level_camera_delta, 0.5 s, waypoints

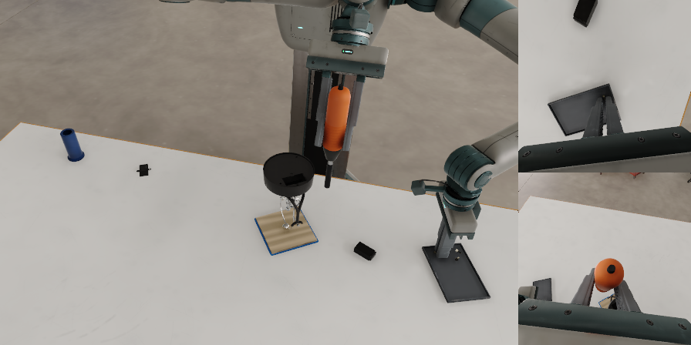R 126 499 611, -15 82 -55, -97 0 25, 36. L 420 848 641, 7 100 0, 6 0 100, 7. Base. Camera 1626, 0 68 73, 100 1 0

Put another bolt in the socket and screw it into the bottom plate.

R500499501500500500490 L500502501500500500493
